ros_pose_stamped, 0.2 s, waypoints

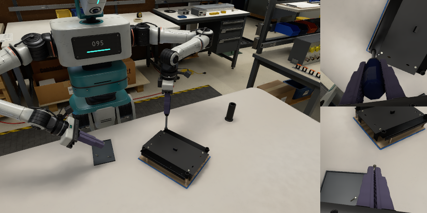R 367 -87 107, 14 74 -66, 98 -20 -1, 2. L 339 245 182, 1 -1 -100, 87 -50 1, 29. Base. Camera 1091 -165 782, -74 37 -57, 43 90 2
right_pose: {position: {x: 0.3672, y: -0.0867, z: 0.1074}, orientation: {x: -0.705, y: -0.577, z: -0.317, w: 0.264}}
right_gripper: {position: 0.0015}
left_pose: {position: {x: 0.3388, y: 0.2454, z: 0.1820}, orientation: {x: 0.866, y: 0.500, z: 0.003, w: 0.005}}
left_gripper: {position: 0.0286}
base: {forward: 0.0000, left: 0.0000, turn_left: 0.000}

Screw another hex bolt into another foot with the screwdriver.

right_pose: {position: {x: 0.3886, y: -0.0756, z: 0.1208}, orientation: {x: -0.670, y: -0.559, z: -0.373, w: 0.315}}
right_gripper: {position: 0.0000}
left_pose: {position: {x: 0.3380, y: 0.2464, z: 0.1776}, orientation: {x: 0.866, y: 0.499, z: 0.001, w: 0.003}}
left_gripper: {position: 0.0000}
base: {forward: 0.0001, left: 0.0000, turn_left: 0.000}
